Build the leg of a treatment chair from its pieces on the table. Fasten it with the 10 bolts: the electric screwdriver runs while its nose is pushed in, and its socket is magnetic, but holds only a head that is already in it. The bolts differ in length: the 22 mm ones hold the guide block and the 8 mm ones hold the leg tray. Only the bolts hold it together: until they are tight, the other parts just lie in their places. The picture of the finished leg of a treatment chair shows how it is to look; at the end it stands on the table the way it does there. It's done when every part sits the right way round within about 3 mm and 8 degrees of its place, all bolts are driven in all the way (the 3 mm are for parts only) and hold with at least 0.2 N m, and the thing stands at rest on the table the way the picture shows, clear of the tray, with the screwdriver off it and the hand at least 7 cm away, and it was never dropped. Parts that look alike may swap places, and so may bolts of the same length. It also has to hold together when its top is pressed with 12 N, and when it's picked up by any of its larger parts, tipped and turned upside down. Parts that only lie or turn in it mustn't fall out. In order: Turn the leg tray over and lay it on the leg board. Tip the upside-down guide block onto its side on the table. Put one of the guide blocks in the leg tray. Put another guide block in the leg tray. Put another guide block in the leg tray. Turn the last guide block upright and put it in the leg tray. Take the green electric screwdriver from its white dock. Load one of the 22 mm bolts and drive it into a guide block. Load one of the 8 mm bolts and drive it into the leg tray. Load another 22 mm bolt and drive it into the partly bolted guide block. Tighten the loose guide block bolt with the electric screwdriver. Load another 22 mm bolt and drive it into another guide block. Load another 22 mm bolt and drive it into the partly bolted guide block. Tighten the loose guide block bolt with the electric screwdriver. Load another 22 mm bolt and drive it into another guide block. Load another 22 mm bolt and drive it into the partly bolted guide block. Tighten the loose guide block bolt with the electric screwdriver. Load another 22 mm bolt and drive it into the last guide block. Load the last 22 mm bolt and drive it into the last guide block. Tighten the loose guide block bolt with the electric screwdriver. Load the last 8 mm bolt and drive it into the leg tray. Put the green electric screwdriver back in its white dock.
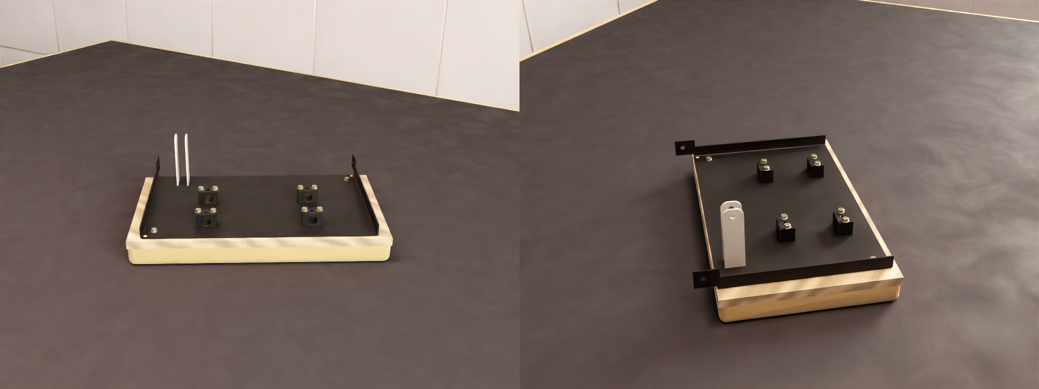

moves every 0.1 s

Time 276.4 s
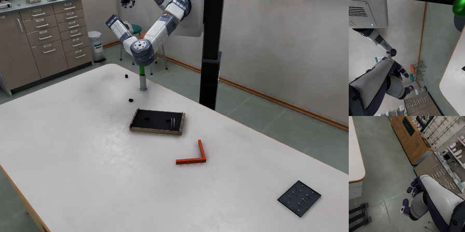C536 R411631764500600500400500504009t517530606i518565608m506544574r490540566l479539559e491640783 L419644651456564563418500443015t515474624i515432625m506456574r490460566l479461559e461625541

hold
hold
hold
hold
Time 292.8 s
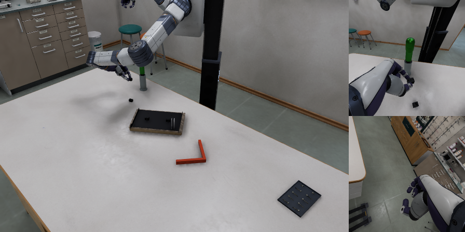C536 R411631763500600500400500504009t517530606i518565608m506544574r490540566l479539559e491640783 L430685593561577480469500405002t515464624i516440625m506455562r490457556l478458551e458626543

hold
hold
Lt501492497
B499501500
B494504504
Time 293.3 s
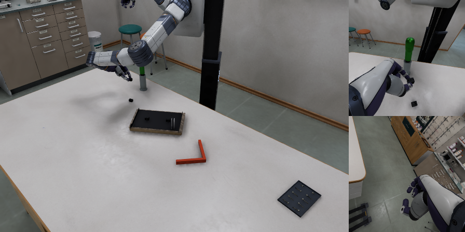C536 R411631763500600500400500504009t517530606i518565608m506544574r490540566l479539559e491640783 L431685592561576480469499405002t515464623i516441625m506455562r490457556l478458551e458626543

B484509510
B471516518
B461524524
B454529529
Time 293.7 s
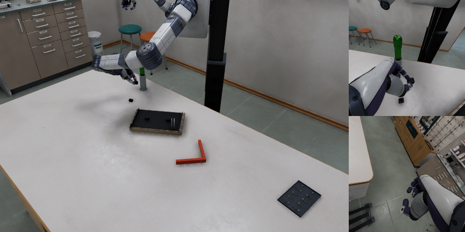C536 R414632753500600500400500501009t517530606i518565608m506544574r490540566l479539559e494640772 L440685583562576481473499404002t515464623i516441625m506455562r490457556l478458551e472626531

L502500497 B449532532
B448535533
B451536532
B455534530
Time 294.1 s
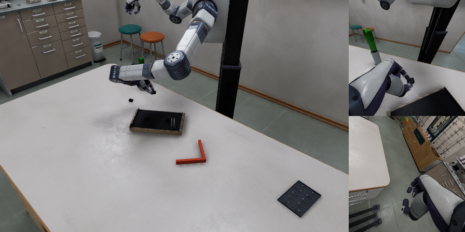C536 R427631719500600500401500490009t517530606i518565608m506544574r490540566l479539559e502640750 L470684553564576489483499401002t515464623i516441625m506455562r490457556l478458551e504626507

B463529525
B471524520
B481516513
B492507506
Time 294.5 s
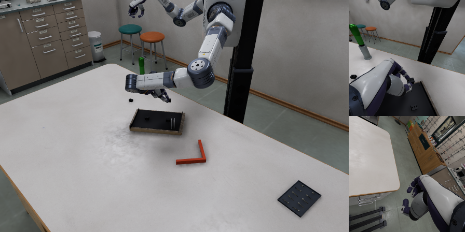C536 R435630698500600501401500484009t517530606i518565608m506544574r490540566l479539559e508640735 L488685535564577493489500401002t515464623i516441625m506455562r490457556l478458551e525626493

Lt502491498
hold
hold
Lt501491497
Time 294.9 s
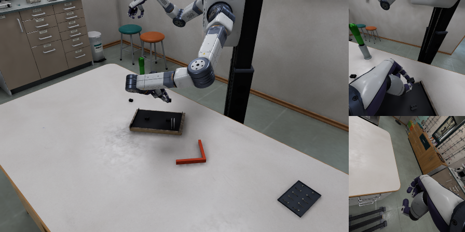C536 R433631699500600500401500484009t517530606i518565608m506544574r490540566l479539559e508640735 L488684536564576493489499401002t516464624i516441625m506455562r490457556l478458551e525626493

hold
hold
hold
hold
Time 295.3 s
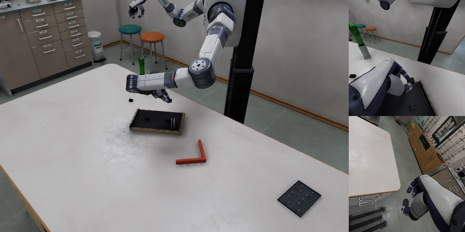C536 R434631699500600500401500484009t517530606i518565608m506544574r490540566l479539559e508640734 L488685536564576493490499401002t516464624i516440625m506455562r490457556l478458551e525626493

hold
hold
hold
hold
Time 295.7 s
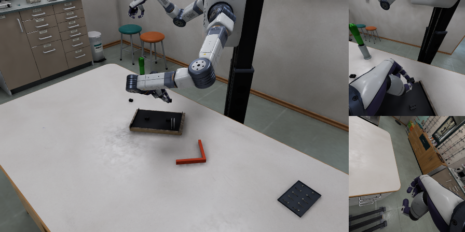C536 R434631699500600500401500484009t517530606i518565608m506544574r490540566l479539559e508640734 L488684535564576493490499401002t516464624i516440625m506455562r490457556l478458551e525626493

Lt500492497
hold
hold
hold
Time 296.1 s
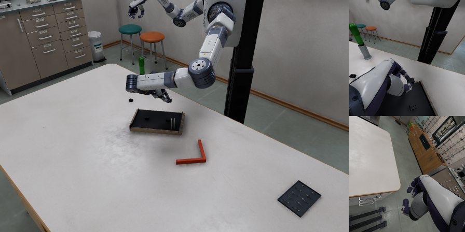C536 R434631699500600500401500484009t517530606i518565608m506544574r490540566l479539559e508640734 L488684536564576493490499401002t515465623i516441625m506455562r490457556l478458551e525626493

L500501500
L500506500
L500513500
L501522500
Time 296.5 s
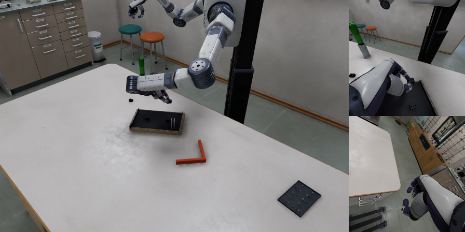C536 R434631699500600500401500484009t517530606i518565608m506544574r490540566l479539559e508640734 L488687536564576493490499401002t515465623i516441625m506455562r490457556l478458551e525627493

L501527500
L501530500
L500529500
L501524500
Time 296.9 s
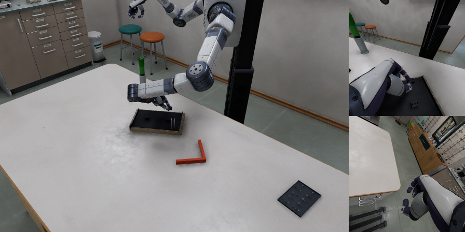C536 R434631699500600500401500484009t517530606i518565608m506544574r490540566l479539559e508640734 L489696536564576493490499401002t515465623i516441625m506455562r490457556l478458551e523632496

L500517500
L500509500
hold
hold
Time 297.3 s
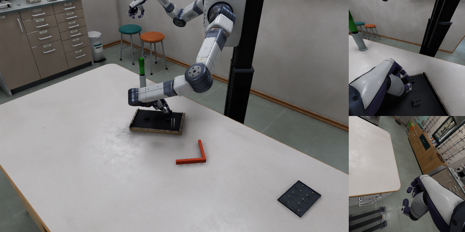C536 R434631699500600500401500484009t517530606i518565608m506544574r490540566l479539559e508640734 L489702536564576493489499401002t515465623i516441625m506455562r490457556l478458551e523634498

L500500500
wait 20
Lt501492498
hold
hold
Lt501491497
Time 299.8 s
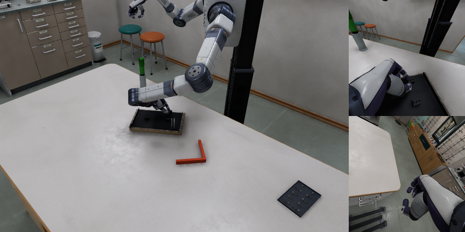C536 R434631699500600500401500484009t517530606i518565608m506544574r490540566l479539559e508640734 L489702535564576493490499401002t515465624i516441624m506455562r490457556l478458551e523634498

hold
hold
hold
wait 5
L500501500
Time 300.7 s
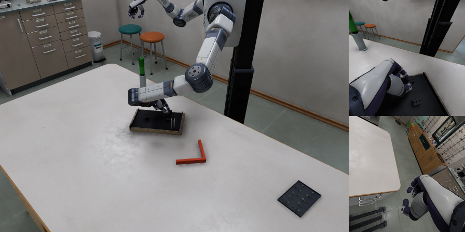C536 R434631699500600500401500484009t517530606i518565608m506544574r490540566l479539559e508640734 L489702535564576493490499401002t515464623i516441624m506455562r490457556l478458551e523634498

L500503500
L500505500
L500506499
L500506499
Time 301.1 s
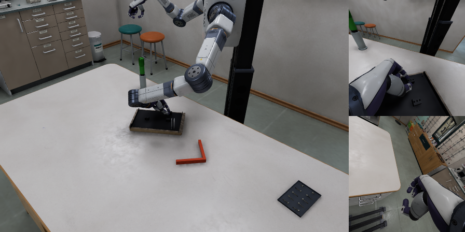C536 R434631699500600500401500484009t517530606i518565608m506544574r490540566l479539559e508640734 L489704535564576493490499401002t515464623i516441624m506455562r490457556l478458551e522635498

L500506500
L500505500
L499503500
L499503500
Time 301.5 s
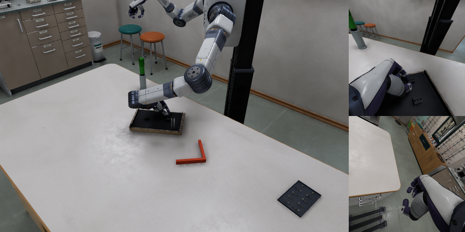C536 R434631699500600500401500484009t517530606i518565608m506544574r490540566l479539559e508640734 L488706535564576493490499401002t516464623i516441624m506455562r490457556l478458551e522636499

hold
L500500500
hold
hold
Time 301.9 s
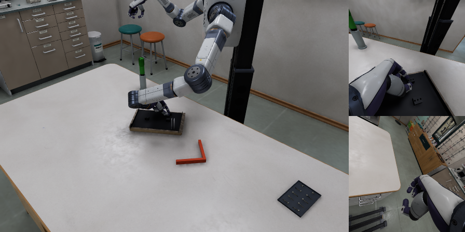C536 R434631699500600500401500484009t517530606i518565608m506544574r490540566l479539559e508640734 L488705535564576493489499401002t516464623i516441624m506455562r490457556l478458551e522636499

hold
hold
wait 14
Lt500491498
Li502509497
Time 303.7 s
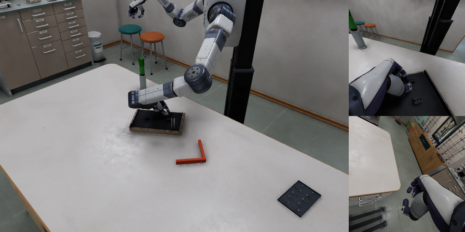C536 R434631699500600500401500484009t517530606i518565608m506544574r490540566l479539559e508640734 L488705535564576493490499401002t516465624i516441624m506455562r490457556l478458551e522636499

hold
hold
hold
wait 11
Lt500493498i501508498
